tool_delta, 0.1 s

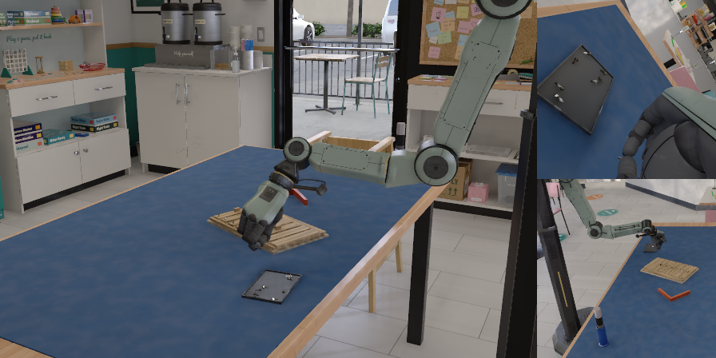R -34 590 1405, -27 96 11, -51 -4 -86, 0, tips 22 46 128, 25 67 130, 8 53 84, -13 50 75. Base. Camera 637, 0 28 96, 100 1 0

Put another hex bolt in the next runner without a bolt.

R466465506503483504500t500501500i500499500m500500500r500500500
